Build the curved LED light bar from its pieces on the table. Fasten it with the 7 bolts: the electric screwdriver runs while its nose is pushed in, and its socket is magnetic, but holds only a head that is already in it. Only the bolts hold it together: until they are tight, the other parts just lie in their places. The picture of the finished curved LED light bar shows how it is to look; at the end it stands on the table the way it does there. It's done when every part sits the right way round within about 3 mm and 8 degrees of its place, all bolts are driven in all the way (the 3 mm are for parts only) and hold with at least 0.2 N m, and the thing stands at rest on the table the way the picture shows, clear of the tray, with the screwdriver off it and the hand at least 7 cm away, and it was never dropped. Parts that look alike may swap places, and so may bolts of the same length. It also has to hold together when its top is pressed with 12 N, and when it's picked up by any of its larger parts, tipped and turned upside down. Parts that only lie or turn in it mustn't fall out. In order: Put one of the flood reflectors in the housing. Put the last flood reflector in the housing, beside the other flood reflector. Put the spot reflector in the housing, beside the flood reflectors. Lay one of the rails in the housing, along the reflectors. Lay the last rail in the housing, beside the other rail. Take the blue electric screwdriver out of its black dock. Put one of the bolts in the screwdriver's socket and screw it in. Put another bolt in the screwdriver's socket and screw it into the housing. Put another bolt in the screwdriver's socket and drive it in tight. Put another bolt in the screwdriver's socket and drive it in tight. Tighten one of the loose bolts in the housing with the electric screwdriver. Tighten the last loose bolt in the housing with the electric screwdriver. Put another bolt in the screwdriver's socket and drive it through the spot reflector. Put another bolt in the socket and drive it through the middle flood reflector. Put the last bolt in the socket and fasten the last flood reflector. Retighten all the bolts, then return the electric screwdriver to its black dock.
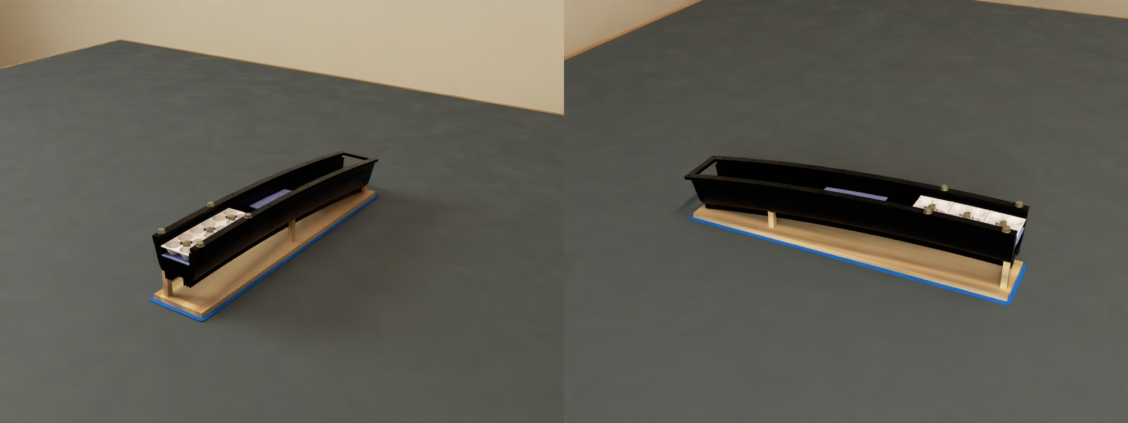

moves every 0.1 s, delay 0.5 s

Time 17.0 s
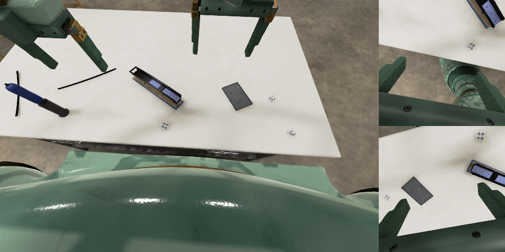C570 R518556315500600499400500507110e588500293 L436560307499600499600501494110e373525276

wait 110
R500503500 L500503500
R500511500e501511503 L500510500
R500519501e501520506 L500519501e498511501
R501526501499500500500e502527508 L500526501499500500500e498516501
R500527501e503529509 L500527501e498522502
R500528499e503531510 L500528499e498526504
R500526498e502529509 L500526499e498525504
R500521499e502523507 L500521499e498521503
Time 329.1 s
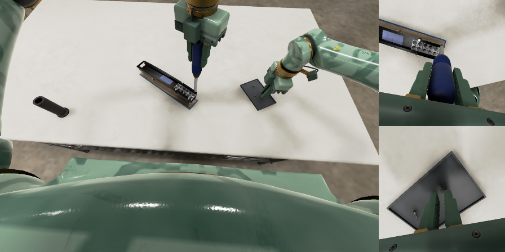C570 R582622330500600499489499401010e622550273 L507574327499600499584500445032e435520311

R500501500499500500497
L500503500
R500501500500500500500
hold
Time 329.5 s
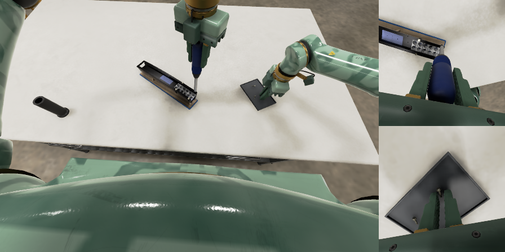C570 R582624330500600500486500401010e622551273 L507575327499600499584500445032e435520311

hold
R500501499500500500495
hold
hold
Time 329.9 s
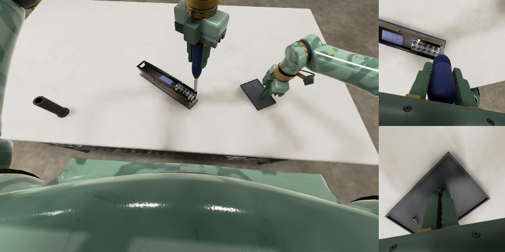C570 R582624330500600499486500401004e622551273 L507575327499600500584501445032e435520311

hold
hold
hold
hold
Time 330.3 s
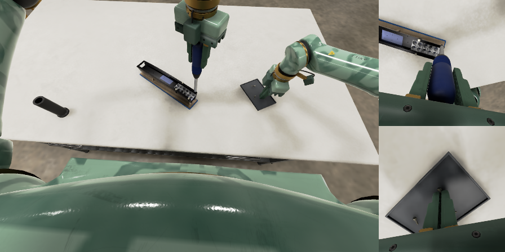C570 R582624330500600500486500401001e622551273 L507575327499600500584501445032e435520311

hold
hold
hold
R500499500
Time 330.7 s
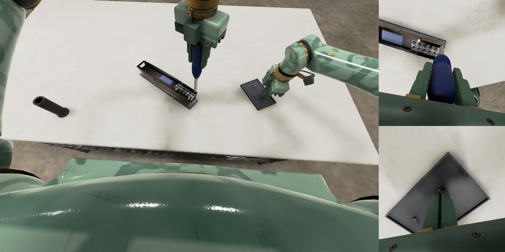C570 R582624330500600500486500401002e622551273 L507575327499600500584501445032e435521311

R500497500
R499493500500498501500
R497489500501496502500
R492488500503490505500 L500503500
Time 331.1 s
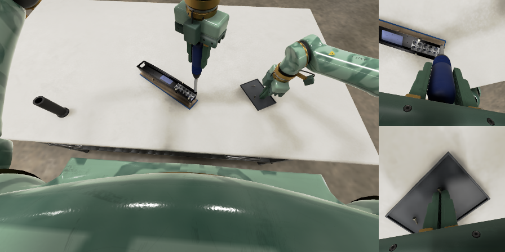C570 R582624330500600500486500401002e622551273 L507575327499600500584501445032e435521311

R486488500506482508500
R477489501510473511500
R471490502514466513500 L500502499
R468490502518462514500
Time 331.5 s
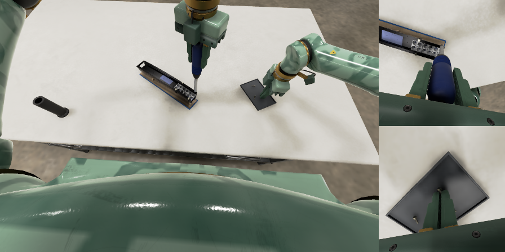C570 R582622330499600500489500401002e622550272 L507575327499600499584501445032e435520311

R466490501521460514500
R465490501525461513500 L500503500
R465489502528462511500
R466488502531464509500e505505488
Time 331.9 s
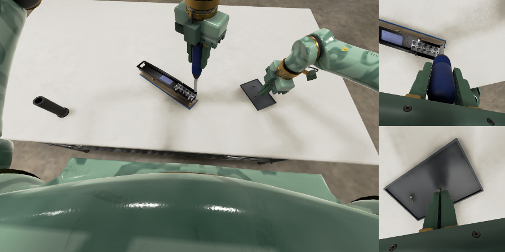C570 R575618330486599509517511402002e625550268 L507575327499600499584501445032e436521311

R467488502533466508500
R467488501536468507500
R468488501538471506500
R468488501540474505500
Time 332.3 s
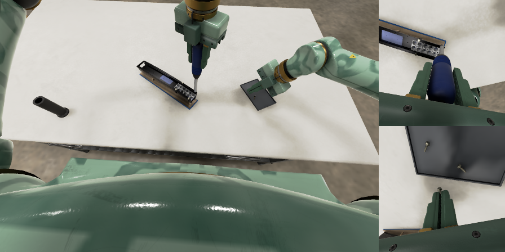C570 R561614331459588523561546435002e628553263 L507575327499600499584501445032e436521311

R469487500541476504500
R469487500542479502500
R469487500543483502500
R470487500543486501500
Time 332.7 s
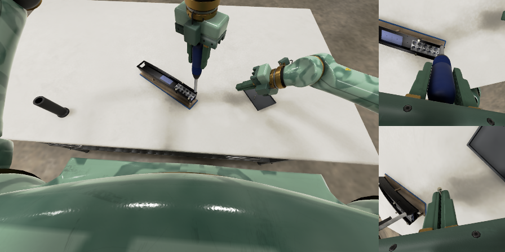C570 R547609332436568536572569498002e628557259 L507576327499600499584501445032e436521311

R471488499543489501500 L499503499
R475489499538493501500
R480491499532496501500 L500503500
R489495499520499500500
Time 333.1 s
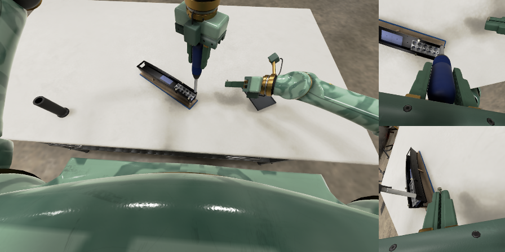C570 R534604333420541544560554559002e625566257 L507576327499600499584501445032e436521311

R496498499
R499499500
hold
hold
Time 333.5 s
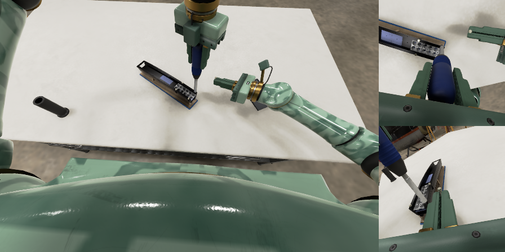C570 R522598333413510548548507587002e615587250 L507576327499600500584501445032e435521312

L500503500
hold
hold
hold
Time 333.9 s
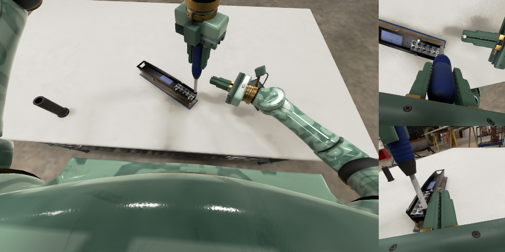C570 R521597333413507549549501587002e613589248 L507576327499600499584501445032e436521312

hold
L500503500
hold
hold
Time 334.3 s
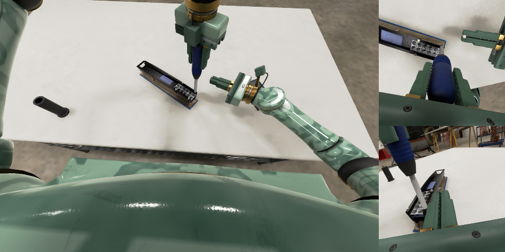C570 R521597333413507549549501587002e613589248 L507576327499600499584501445032e436521312

hold
hold
L500504500
hold
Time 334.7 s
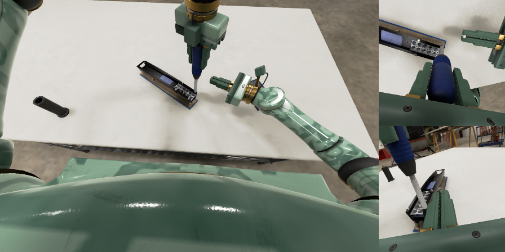C570 R521597333413507549549501587002e613589249 L507576327499600499584501445032e436521312

hold
hold
hold
hold
hold
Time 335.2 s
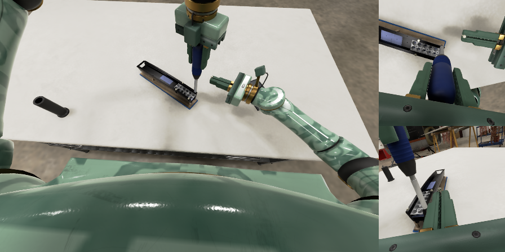C570 R521597333413507549549501587002e613589249 L507576327499600499584501445032e436521312

hold
hold
hold
hold
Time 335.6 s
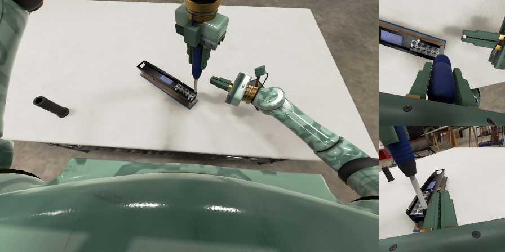C570 R521597333413507549549501587002e613589249 L507576327499600499584501445032e436521312

hold
hold
hold
hold
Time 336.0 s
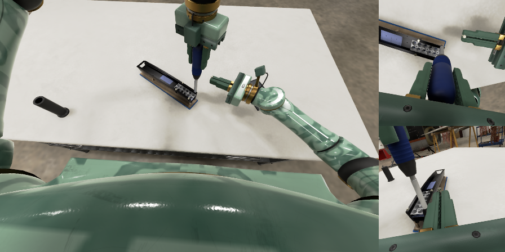C570 R521597333413507549549501587002e613589249 L507576327499600499584501445032e436521312

hold
hold
hold
hold
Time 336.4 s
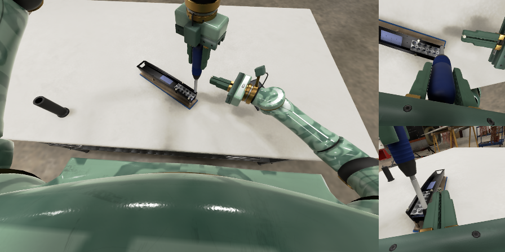C570 R521597333413507549549501587002e613589249 L507576327499600499584501445032e436521312

hold
hold
hold
hold
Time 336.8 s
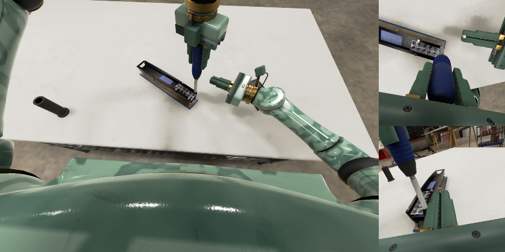C570 R521597333413507549549501587002e613589249 L507576327499600499584501445032e436521312

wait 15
L499502499
L499500499
L499498500
L499496501
L496493502
L492490505
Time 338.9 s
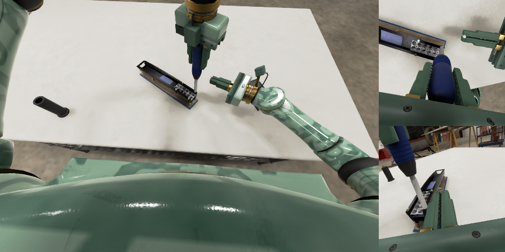C570 R521598333413507549549501587002e613589248 L507576327499600500584501445032e435521312

L485490511
L482494515
L479497517
L479499516
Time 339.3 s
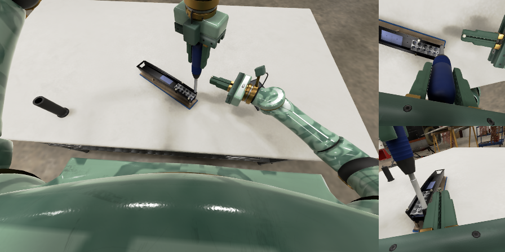C570 R521597333413507549549501587002e612589248 L506574327500600499584500445032e434521311

L482500513
L488500509
hold
hold
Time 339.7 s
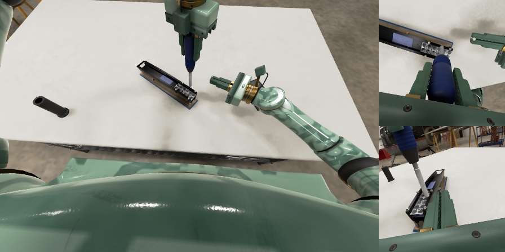C570 R521598333413507549549501587002e613589248 L498572334499600499584500445032e430520310

hold
hold
hold
hold
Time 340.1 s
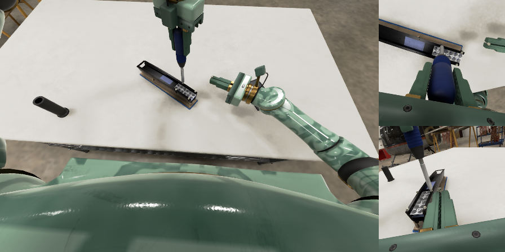C570 R521598333413507549549501587002e613589248 L494573337499600499584500445032e426521310

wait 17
L499499500
L499500500
L500501499
L500501499
L500502499
L500503499
L500503499
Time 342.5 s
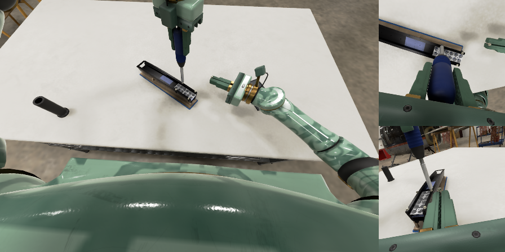C570 R521598333413507549549501587002e613589248 L494573337499600499584501445032e426521310

L500505499
L500505499
L500505499
hold
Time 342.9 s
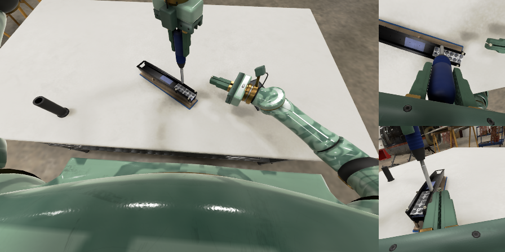C570 R521598333413507549549501587002e613589248 L494574337499600500584501445032e426522310

hold
hold
L499503499
hold
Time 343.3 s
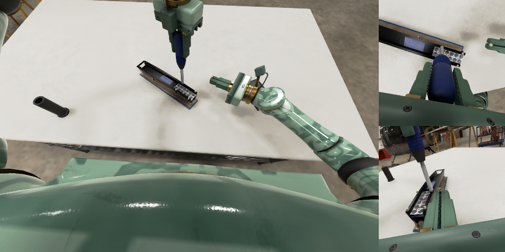C570 R521598333413507549549501587002e613589248 L494575337499600499584501445032e426522311

hold
L500503500
hold
hold
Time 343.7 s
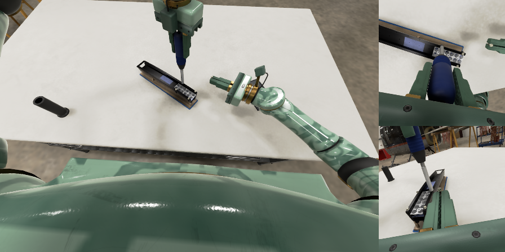C570 R521598333413507549549501587002e613589248 L494575337499600500584501445032e426522311

hold
L500503499
hold
L500504500
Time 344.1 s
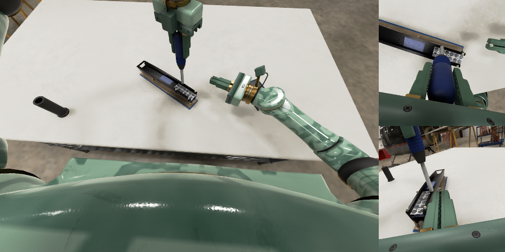C570 R521598333413507549549501587002e613589248 L494575337499600499584500445032e426523311

hold
hold
L500504499
hold
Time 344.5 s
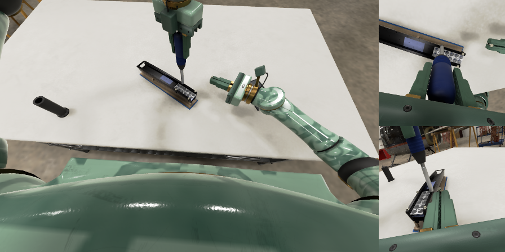C570 R521598333413507549549501587002e613589248 L494575337499600500584501445032e426523311

hold
L499503500
L499504500
hold
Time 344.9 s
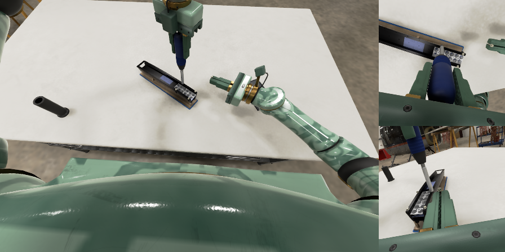C570 R521598333413507549549501587002e613589248 L494576337499600499584501445032e426523311

hold
L500504500
hold
hold
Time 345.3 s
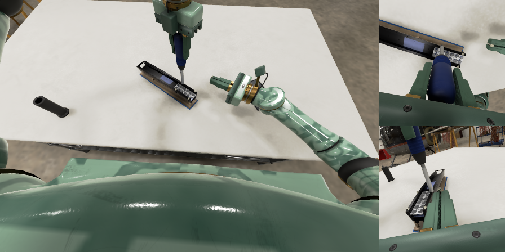C570 R521598333413507549549501587002e613589249 L494576337499600499584500445032e426523311

hold
hold
hold
hold
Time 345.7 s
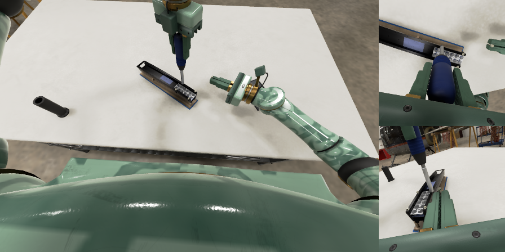C570 R521597333413507549549501587002e613589249 L494576337499600499584501445032e426523311

hold
hold
hold
hold
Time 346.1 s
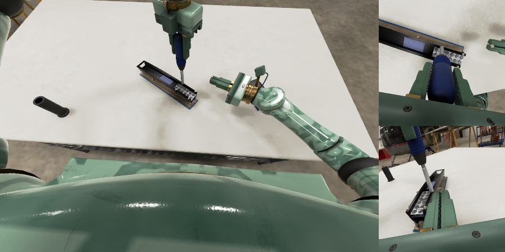C570 R521597333413507549549501587002e613589249 L494576337499600499584501445032e426523311

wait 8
L500503499
L500501499
L500498499
L499496499
L498494497
L496491493
L491490488
L488493484
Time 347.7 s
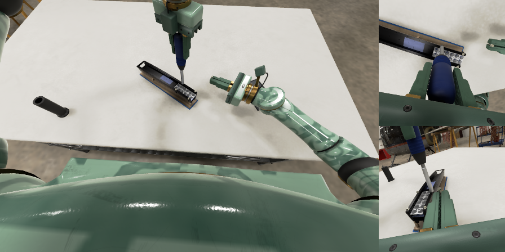C570 R521598333413507549549501587002e613589248 L494575337499600500584501445032e426522311

L486497483
L488500484
L493500489
hold
